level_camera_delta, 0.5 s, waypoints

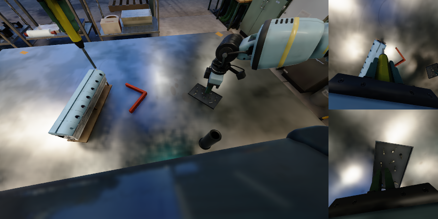R 220 419 370, 0 100 0, -33 0 -94, 10. L -307 163 412, 1 100 0, 99 -1 17, 30. Base. Camera 1207, 0 85 52, 100 0 0

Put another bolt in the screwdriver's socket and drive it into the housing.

R506504499500506500500 L508503497500500500470
